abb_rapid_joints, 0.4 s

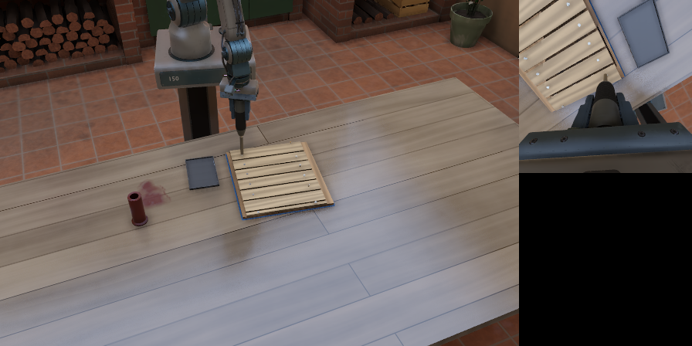R joints -25 27 -3 131 4 21 36, 405 144 181, 1 1 -100, -30 -95 -1, 34. Torso joints 605. Base. Camera 1711 56 1097, -74 8 -66, 12 99 0
MoveAbsJ [-24.7,27.3,-2.5,131.0,3.9,21.3,36.3], vmax, fine, tool0;
g_MoveTo 33.7;
Set_torso [604.6];
Set_base [0.0,0.0,0.0];

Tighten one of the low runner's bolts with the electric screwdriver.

MoveAbsJ [-25.1,28.5,-2.8,130.9,3.8,20.9,36.5], vmax, fine, tool0;
g_MoveTo 24.2;
Set_torso [603.7];
